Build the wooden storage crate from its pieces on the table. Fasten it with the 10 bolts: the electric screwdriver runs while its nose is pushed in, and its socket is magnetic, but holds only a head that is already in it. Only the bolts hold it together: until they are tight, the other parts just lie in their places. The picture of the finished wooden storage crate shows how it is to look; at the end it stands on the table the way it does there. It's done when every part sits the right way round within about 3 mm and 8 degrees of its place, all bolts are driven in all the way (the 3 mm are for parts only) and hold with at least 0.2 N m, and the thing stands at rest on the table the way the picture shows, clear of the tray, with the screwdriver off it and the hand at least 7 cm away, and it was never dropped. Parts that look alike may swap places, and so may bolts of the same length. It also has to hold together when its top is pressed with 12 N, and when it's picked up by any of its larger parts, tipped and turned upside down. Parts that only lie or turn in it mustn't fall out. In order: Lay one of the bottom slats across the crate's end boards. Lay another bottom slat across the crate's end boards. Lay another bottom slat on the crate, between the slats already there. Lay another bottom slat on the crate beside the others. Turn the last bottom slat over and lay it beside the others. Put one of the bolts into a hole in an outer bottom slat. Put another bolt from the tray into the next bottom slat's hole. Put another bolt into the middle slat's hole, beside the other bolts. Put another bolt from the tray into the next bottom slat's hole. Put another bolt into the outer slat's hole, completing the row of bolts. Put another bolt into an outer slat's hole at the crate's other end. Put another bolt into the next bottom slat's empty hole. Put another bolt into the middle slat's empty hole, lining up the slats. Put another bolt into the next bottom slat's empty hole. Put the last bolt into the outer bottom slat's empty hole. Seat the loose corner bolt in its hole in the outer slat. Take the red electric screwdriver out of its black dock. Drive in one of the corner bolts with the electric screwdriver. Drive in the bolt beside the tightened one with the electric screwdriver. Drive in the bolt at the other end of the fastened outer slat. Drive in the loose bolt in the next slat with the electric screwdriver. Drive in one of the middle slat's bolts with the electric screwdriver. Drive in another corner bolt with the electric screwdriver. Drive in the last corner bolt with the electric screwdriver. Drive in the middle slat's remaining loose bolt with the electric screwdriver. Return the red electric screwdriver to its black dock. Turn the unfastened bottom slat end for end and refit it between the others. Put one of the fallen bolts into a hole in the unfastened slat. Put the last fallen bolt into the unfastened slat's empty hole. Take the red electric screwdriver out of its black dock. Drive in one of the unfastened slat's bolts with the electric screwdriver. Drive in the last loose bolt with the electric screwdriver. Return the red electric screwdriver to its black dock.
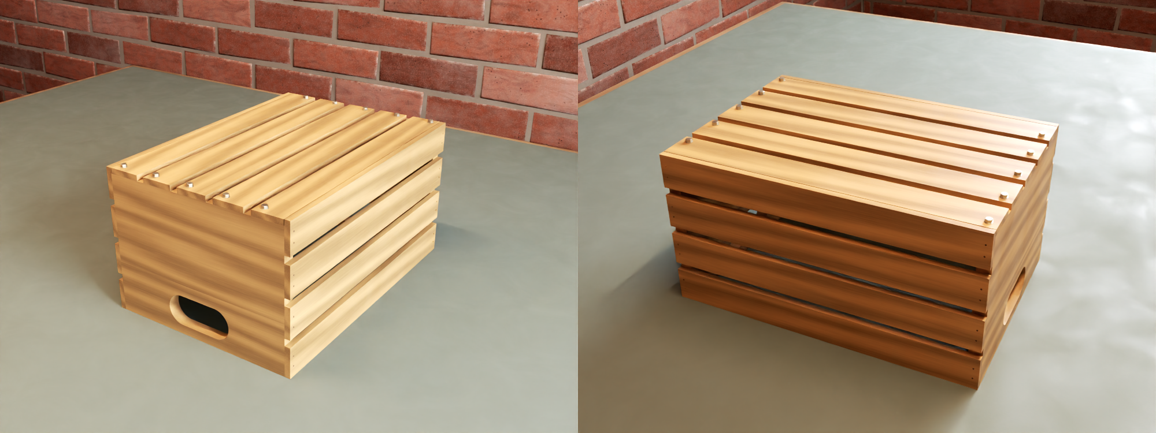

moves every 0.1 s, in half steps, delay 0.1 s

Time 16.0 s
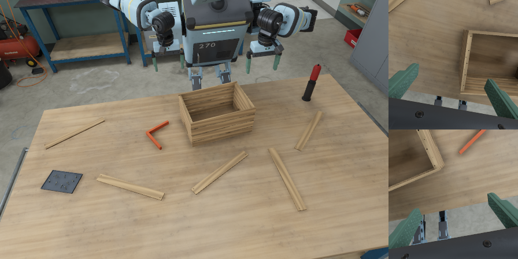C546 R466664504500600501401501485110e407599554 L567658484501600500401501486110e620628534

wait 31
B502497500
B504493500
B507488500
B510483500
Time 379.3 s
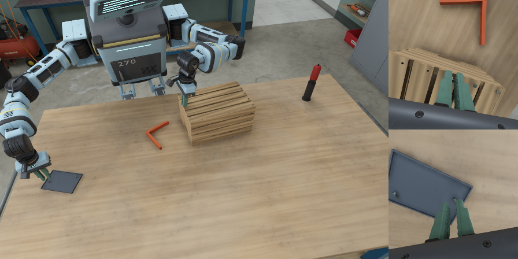C546 R334724399501600501412501452012e308661471 L481691471486599493463501593006e543653528

hold
hold
hold
hold
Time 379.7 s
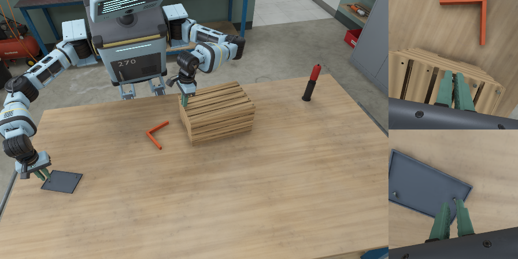C546 R334724399501600501412501452012e308661471 L481691471486599493463501593006e543653528

hold
hold
hold
hold
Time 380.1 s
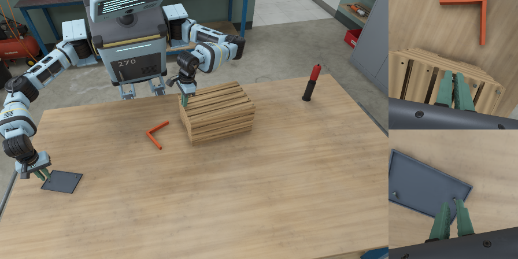C546 R334724399501600501412501452012e308661471 L481691471486599493463501593006e543653528

hold
hold
hold
hold
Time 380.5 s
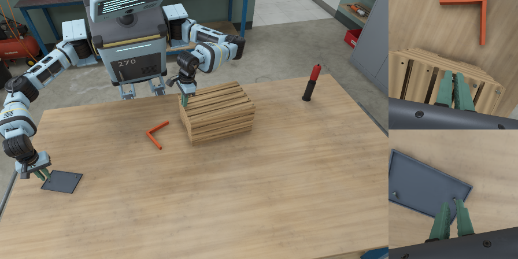C546 R334724399501600501412501452012e308661471 L481691471486599493463501593006e543653528

hold
hold
hold
hold
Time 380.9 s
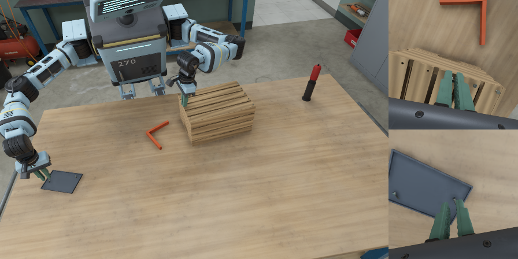C546 R334724399501600501412501452012e308661471 L481691471486599493463501593006e543653528

hold
hold
hold
hold
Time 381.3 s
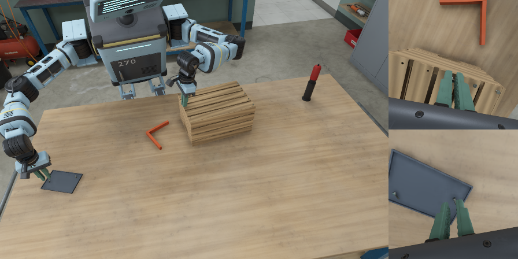C546 R334724399501600501412501452012e308661471 L481691471486599493463501593006e543653528

hold
hold
hold
hold
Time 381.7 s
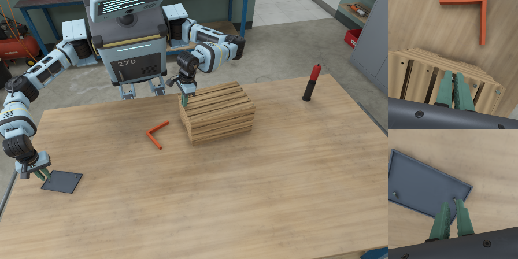C546 R334724399501600501412501452012e308661471 L481691471486599493463501593006e543653528

hold
hold
hold
hold
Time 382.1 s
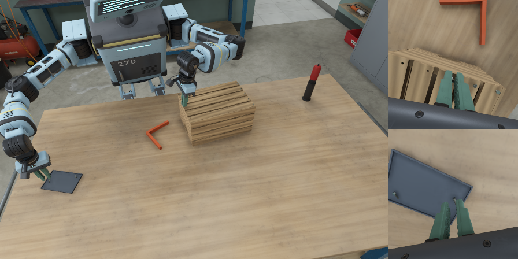C546 R334724399501600501412501452012e308661471 L481691471486599493463501593006e543653528

hold
hold
hold
hold
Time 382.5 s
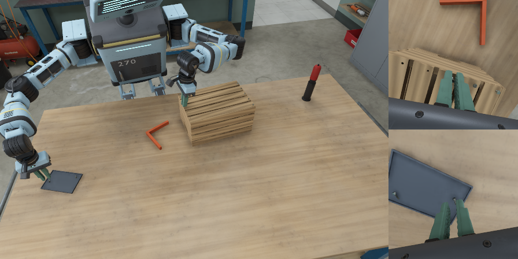C546 R334724399501600501412501452012e308661471 L481691471486599493463501593006e543653528

hold
hold
hold
hold
hold
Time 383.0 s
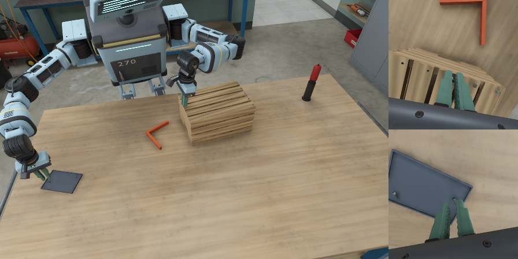C546 R334724399501600501412501452012e308661471 L481691471486599493463501593006e543653528

hold
hold
hold
hold
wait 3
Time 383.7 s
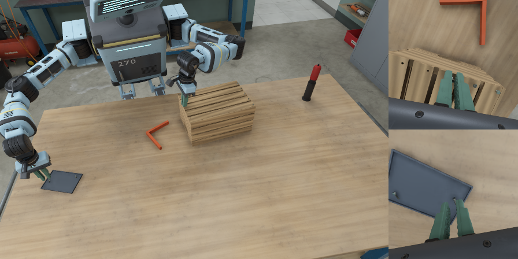C546 R334724399501600501412501452012e308661471 L481691471486599493463501593006e543653528

hold
hold
hold
hold
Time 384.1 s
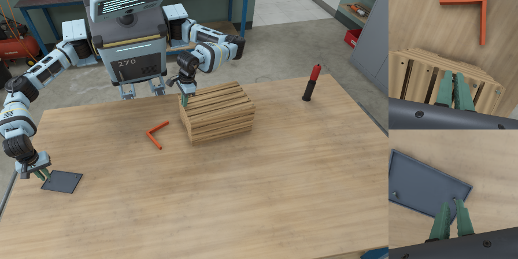C546 R334724399501600501412501452012e308661471 L481691471486599493463501593006e543653528

hold
hold
hold
hold
R498500500500500500488
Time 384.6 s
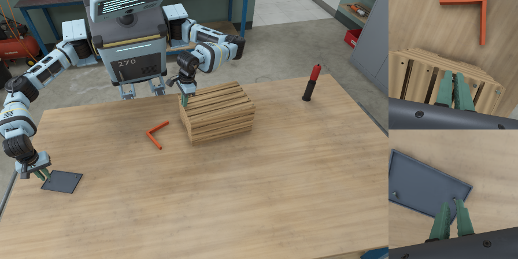C546 R334724399501600501412501452012e308661471 L481691471486599493463501593006e543653528

R498508500
R498518500
R500524502
R498526502
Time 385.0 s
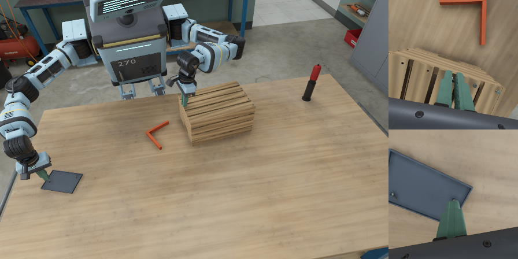C546 R334725399501600501412501453000e308662471 L481691471486599493463501593006e543653528

R498520500
R500512500
R500506500
R500504500
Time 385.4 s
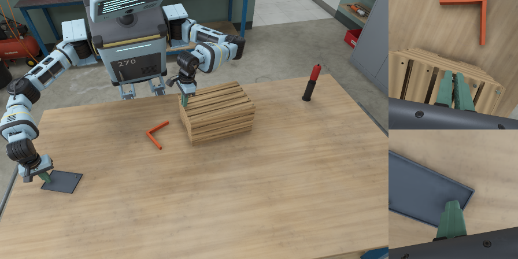C546 R334730399501600501412501452000e308663471 L481691471486599493463501593006e543653528

hold
hold
hold
hold
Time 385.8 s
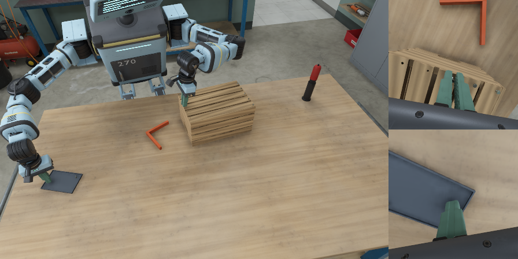C546 R334730399501600501412501452000e308664471 L481691471486599493463501593006e543653528

hold
hold
hold
hold
R500502498
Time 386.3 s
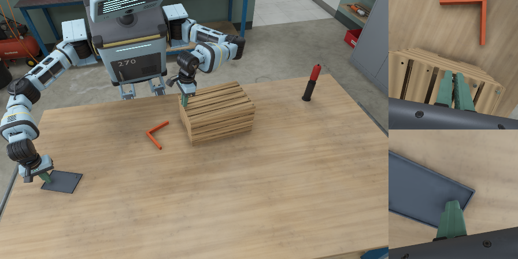C546 R334730399501600501412501452000e308664471 L481691471486599493463501593006e543653528

R502502496
R505502491
R507502489
R507502487
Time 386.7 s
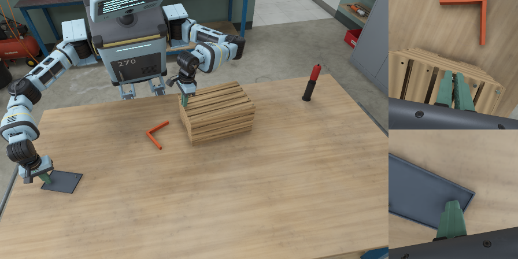C546 R334730398501600501412501452000e309664471 L481691471486599493463501593006e543653528

R507502487
R507502487
R507502489
R503502494
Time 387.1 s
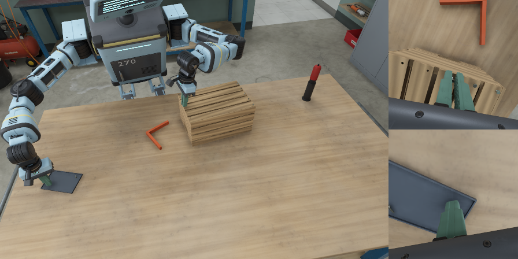C546 R336730395501600501412501452000e313664469 L481691471486599493463501593006e543653528

R502502496
Re502492498
R500494500
R500484500500500500514
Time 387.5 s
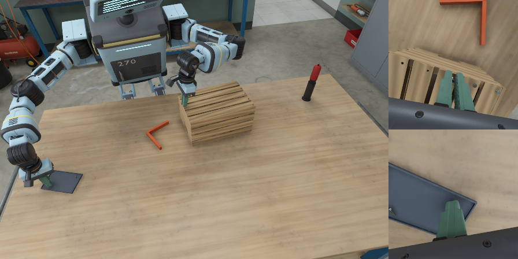C546 R336730394501600501412501452000e314663468 L481691471486599493463501593006e543653528

R502476498500500500512
R502474498
R502482498
hold
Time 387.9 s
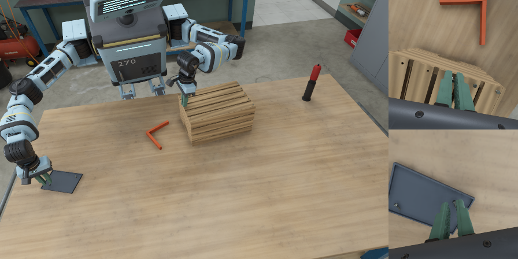C546 R336726394501600501412501452012e314661468 L481691471486599493463501593006e543653528

hold
hold
hold
hold
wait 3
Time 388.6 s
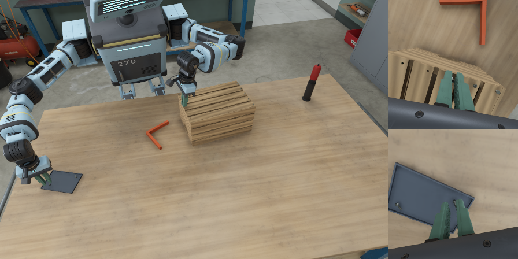C546 R337725394501600501412501452012e314661468 L481691471486599493463501593006e543653528

hold
hold
hold
hold
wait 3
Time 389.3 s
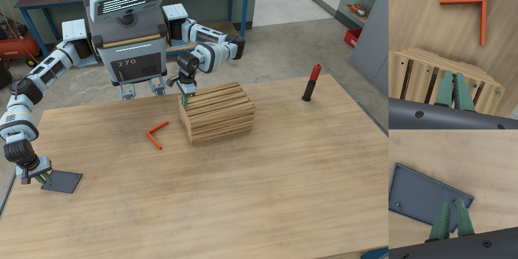C546 R337725394501600501412501452012e314661468 L481691471486599493463501593006e543653528

hold
hold
hold
hold
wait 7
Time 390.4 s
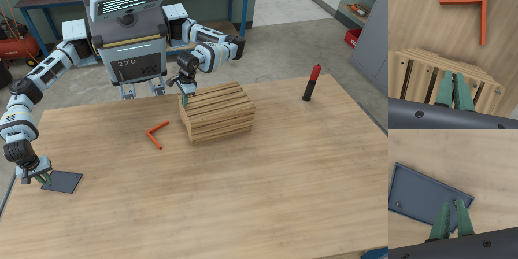C546 R337725394501600501412501452012e314661468 L481691471486599493463501593006e543653528

hold
hold
hold
hold
hold
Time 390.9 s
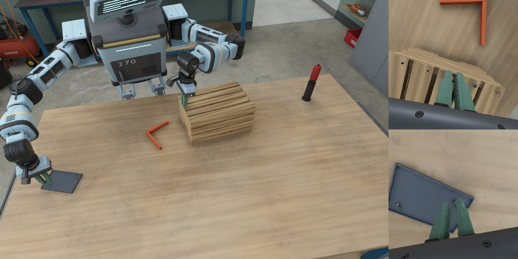C546 R337725394501600501412501452012e314661468 L481691471486599493463501593006e543653528

hold
hold
hold
hold
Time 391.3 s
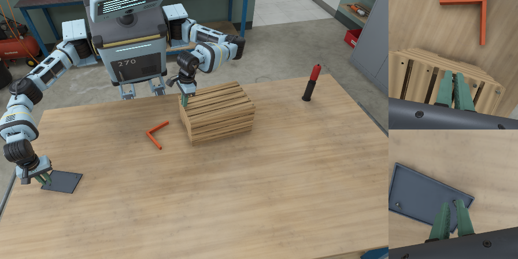C546 R337725394501600501412501452012e314661468 L481691471486599493463501593006e543653528

hold
hold
hold
hold
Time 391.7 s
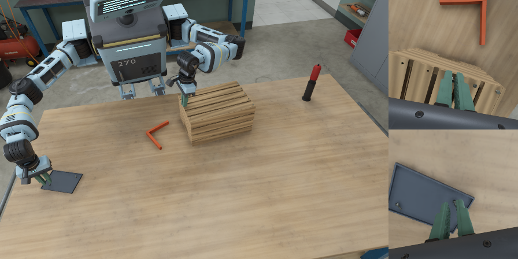C546 R337725394501600501412501452012e314661468 L481691471486599493463501593006e543653528

hold
hold
hold
hold
hold
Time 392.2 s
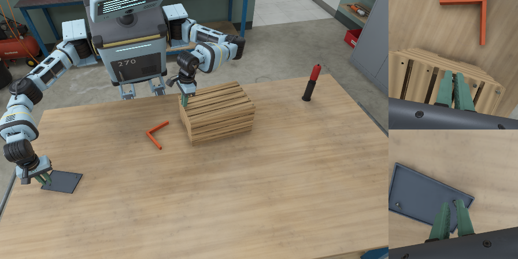C546 R337725394501600501412501452012e314661468 L481691471486599493463501593006e543653528

hold
hold
hold
hold
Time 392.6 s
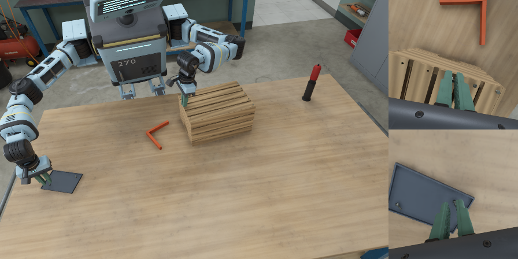C546 R337725394501600501412501452012e314661468 L481691471486599493463501593006e543653528

hold
hold
hold
hold
hold
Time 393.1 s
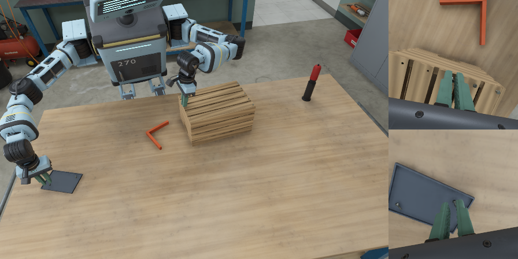C546 R337725394501600501412501452012e314661468 L481691471486599493463501593006e543653528

hold
hold
hold
hold
L500502500
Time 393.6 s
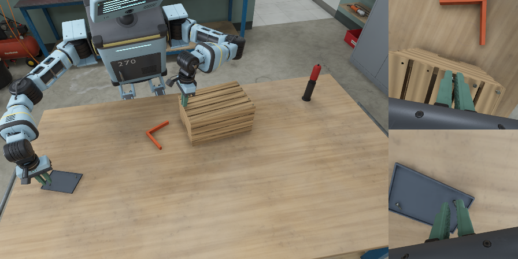C546 R337725394501600501412501452012e314661468 L481691471486599493463501593006e543653528

L500504500
L500504500
L500502500500500500514
L500502500500500500510
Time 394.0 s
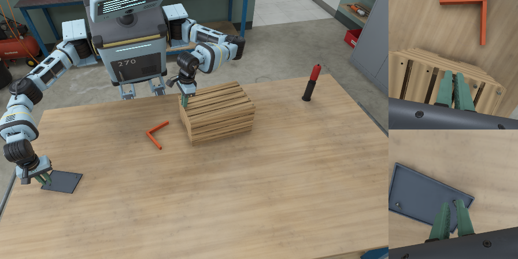C546 R337725394501600501412501452012e314661468 L481692471486599493463501593006e543653528

hold
hold
R500498500500494500500 L500492500
R498496500500484500500 L500476500
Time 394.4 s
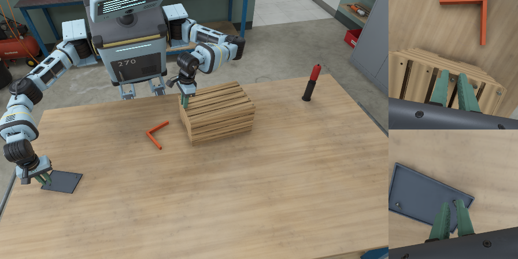C546 R337725394501600501412501452012e314661468 L481692471486599493463501593016e543653528

R498494498500472500500 L500456500
R498494498500464500500 L498440500
R498492498500458500500 L498440500
R496492498500456500500 L500454500
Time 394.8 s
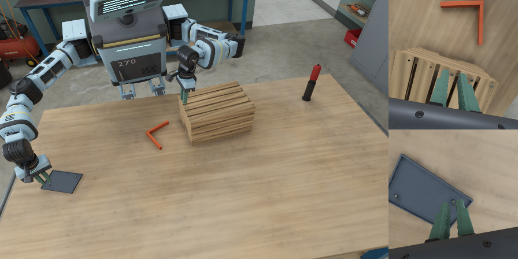C546 R336724394501600501423501436012e314661468 L481683471486599493463501593016e542650527

R496492498500456500500 L500472500
R496492498500458500500 L500486500
R496496498500464500500
R498508498500476500500
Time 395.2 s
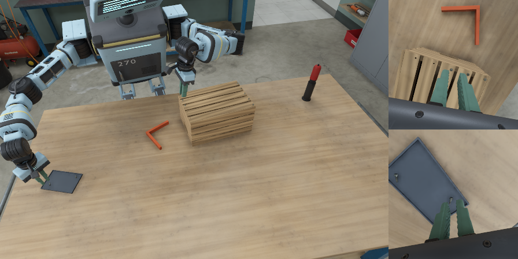C546 R336722394500600502445502416012e313660468 L481676471486599493463501593016e541646526

R498514500500486500500
hold
hold
hold
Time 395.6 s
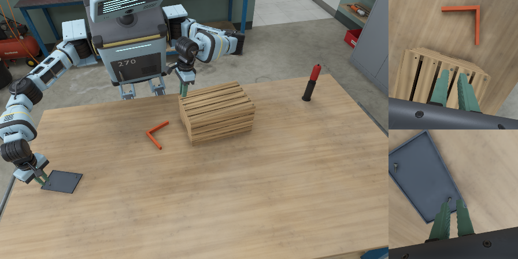C546 R335724394500600502460502408012e314661468 L481676471486599493463501593016e541646526

hold
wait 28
R500502500500500500488
R500512500
R498522500500502500500
